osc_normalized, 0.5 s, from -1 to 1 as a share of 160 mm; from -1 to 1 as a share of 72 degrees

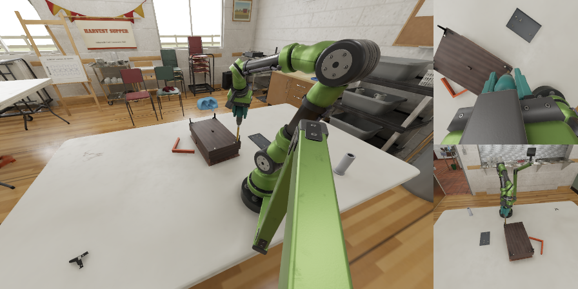R 181 -212 255, 1 -37 -93, -100 -4 0, 39. Camera 16 421 561, 33 -73 -60, -91 -41 0

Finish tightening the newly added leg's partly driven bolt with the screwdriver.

[0.009, 0.000, 0.096, -0.003, -0.001, 0.000, 0.39]
